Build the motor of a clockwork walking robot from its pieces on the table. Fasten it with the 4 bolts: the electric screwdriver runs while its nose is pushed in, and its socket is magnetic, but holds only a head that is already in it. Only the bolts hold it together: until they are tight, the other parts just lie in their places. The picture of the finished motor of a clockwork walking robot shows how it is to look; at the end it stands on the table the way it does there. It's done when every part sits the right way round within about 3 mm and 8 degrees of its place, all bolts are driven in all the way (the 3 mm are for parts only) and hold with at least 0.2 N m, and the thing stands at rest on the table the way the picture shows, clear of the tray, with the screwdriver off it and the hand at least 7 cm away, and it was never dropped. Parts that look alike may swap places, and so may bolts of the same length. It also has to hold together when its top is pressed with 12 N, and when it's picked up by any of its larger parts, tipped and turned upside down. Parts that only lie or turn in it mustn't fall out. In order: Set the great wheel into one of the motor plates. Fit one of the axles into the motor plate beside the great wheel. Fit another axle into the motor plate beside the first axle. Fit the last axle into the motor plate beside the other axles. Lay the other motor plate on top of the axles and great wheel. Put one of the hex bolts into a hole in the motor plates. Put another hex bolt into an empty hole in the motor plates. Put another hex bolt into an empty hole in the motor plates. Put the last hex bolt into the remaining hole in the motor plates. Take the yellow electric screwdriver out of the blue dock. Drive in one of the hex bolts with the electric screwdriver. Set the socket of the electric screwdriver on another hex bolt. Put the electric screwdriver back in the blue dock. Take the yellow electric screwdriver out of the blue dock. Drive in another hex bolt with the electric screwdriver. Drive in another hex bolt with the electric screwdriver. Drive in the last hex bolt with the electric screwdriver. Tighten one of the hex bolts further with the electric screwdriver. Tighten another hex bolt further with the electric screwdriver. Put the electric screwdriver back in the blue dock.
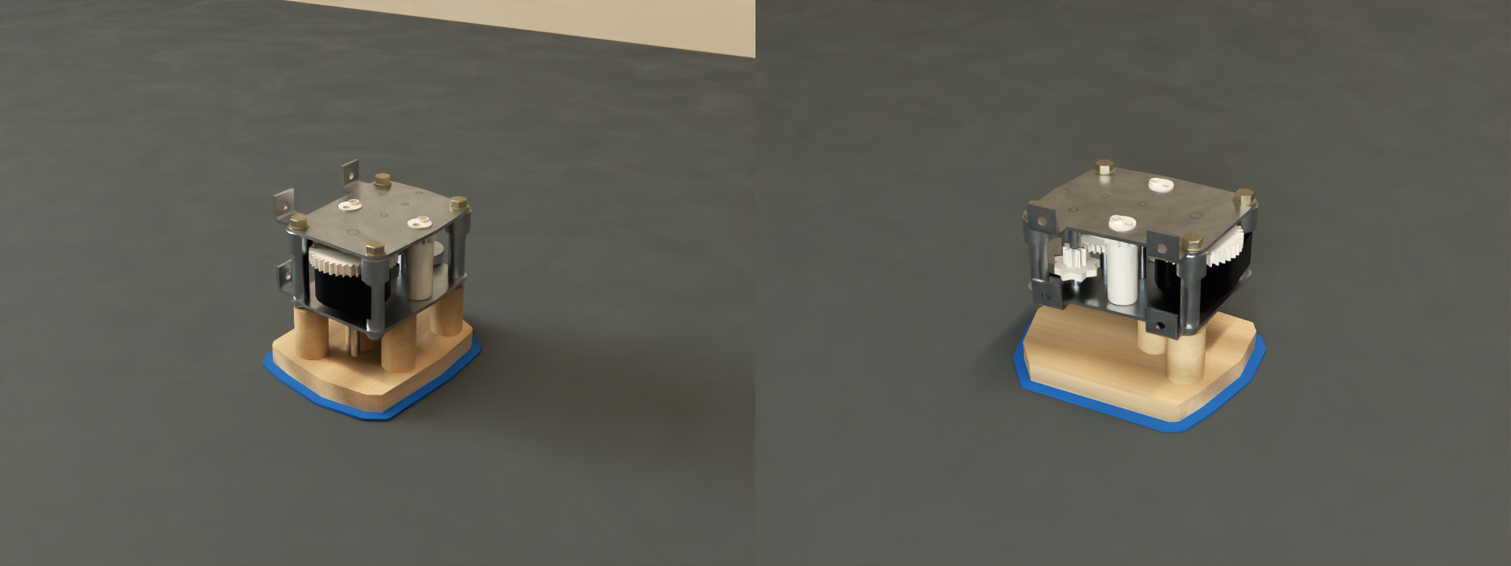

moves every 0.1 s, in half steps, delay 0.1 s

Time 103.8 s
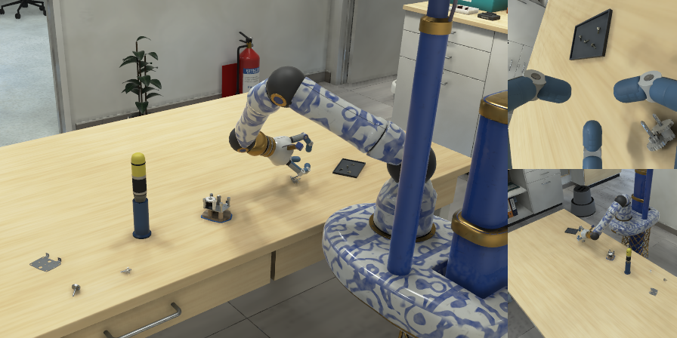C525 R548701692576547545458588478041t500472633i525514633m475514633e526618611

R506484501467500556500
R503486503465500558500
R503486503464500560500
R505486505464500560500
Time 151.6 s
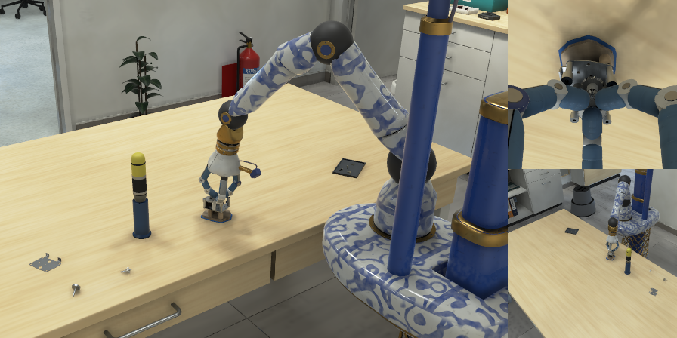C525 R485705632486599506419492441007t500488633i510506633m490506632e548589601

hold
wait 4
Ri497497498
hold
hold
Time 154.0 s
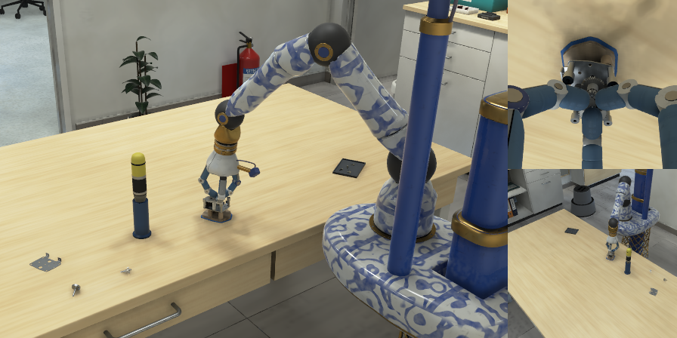C525 R485705632489599506419495441007t500488633i510506633m490506632e546590600

hold
Rm501499500
hold
hold
Rt500503497
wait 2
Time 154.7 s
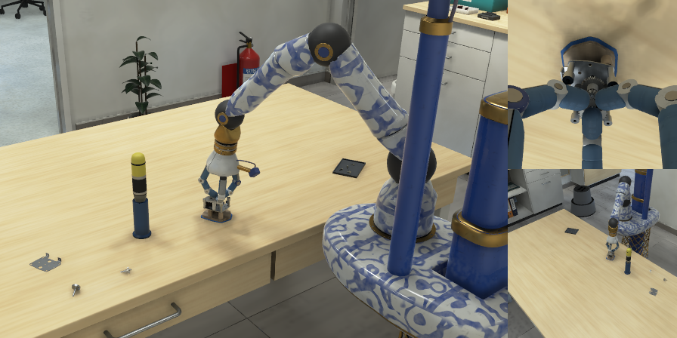C525 R485705632489599506419495441007t500488633i510506633m490506632e546590600

hold
R502500500501500496500
R502500500500500492500
Rt500503498
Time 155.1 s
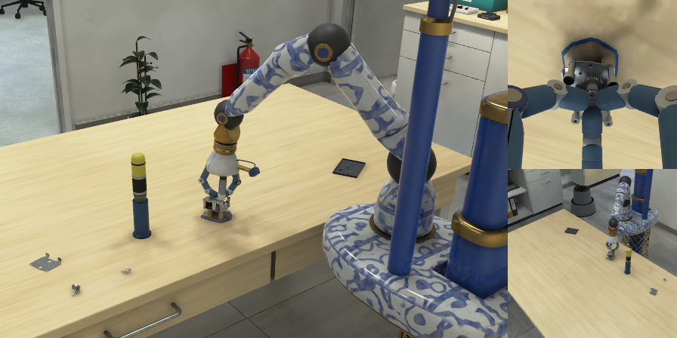C525 R485705632491599507419497441007t500488632i510506633m490506632e546590600

hold
hold
hold
hold
hold
hold
Ri497496497
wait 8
R500500500497498503500
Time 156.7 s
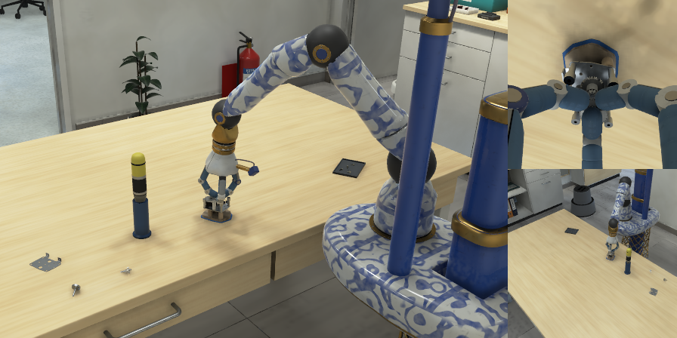C525 R485705632493600506419498441007t500488632i510506633m490506632e545590600

R500500500496498507500
Rm500499500
hold
hold
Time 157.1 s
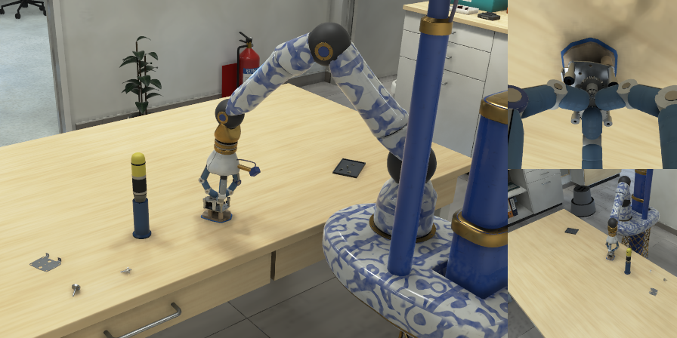C525 R485705632490599505420494441007t500488632i510506633m490506632e547590601

Rm502500499
hold
hold
hold
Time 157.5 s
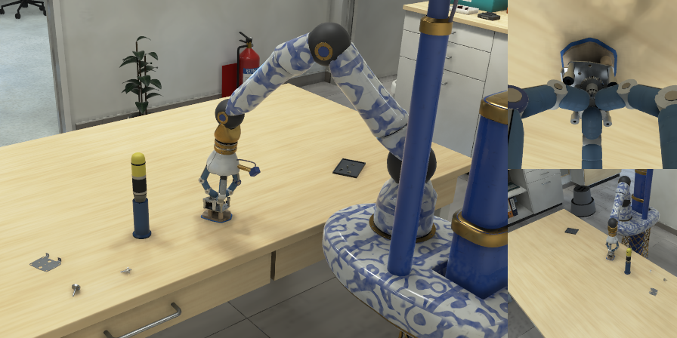C525 R485705632490599505420494441007t500488632i510506633m490506632e547590601

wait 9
R498500500498500502500m501499499
R498502500498502502500
hold
hold
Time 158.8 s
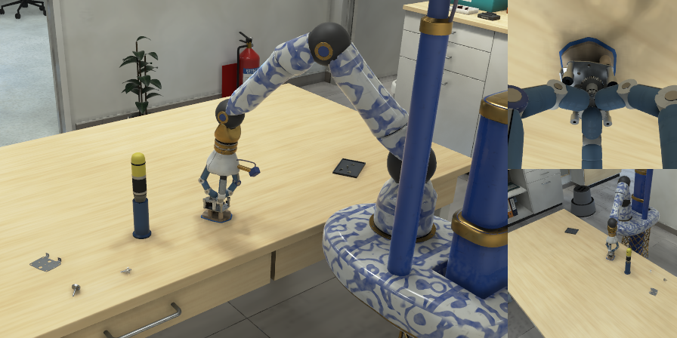C525 R485705632489599504419493441007t500488632i510506633m490505632e547590602

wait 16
R500502500500500498500
hold
hold
hold
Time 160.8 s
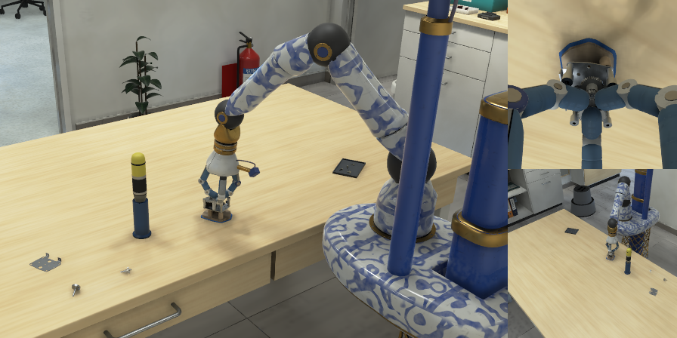C525 R485705632490599504419494441007t500488632i510505633m490505632e546590602

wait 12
R500500500502500500500
R500500500506500499500
hold
R500500500502500498500
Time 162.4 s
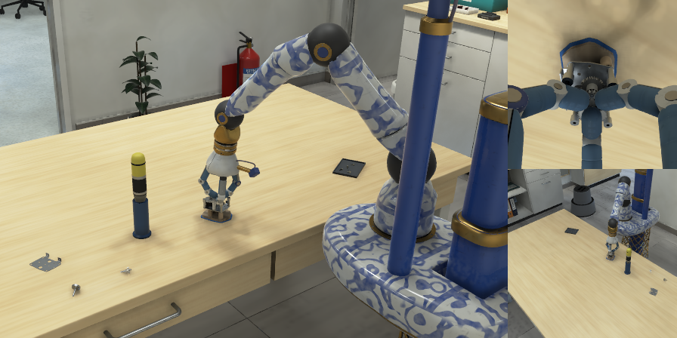C525 R485705632490599506419495441007t500488632i510506633m490505632e546590601

R500500500
hold
hold
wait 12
R500500500497500497500
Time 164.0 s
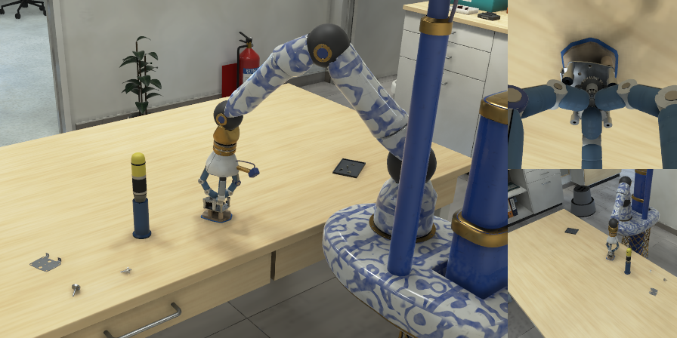C525 R485705632491599507419496441007t500488632i510506633m490505632e546590600

R500500500495500497500
R500500500496500499500
hold
hold
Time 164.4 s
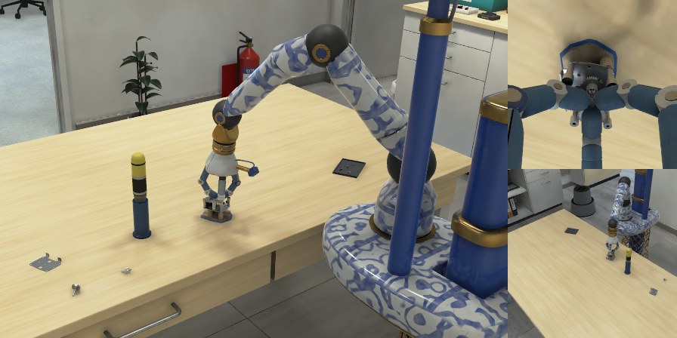C525 R485705632492600504419496441007t500488632i510506633m490505632e545591601

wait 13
R500500500502500502500
R500502500503500503500
hold
Ri497497498
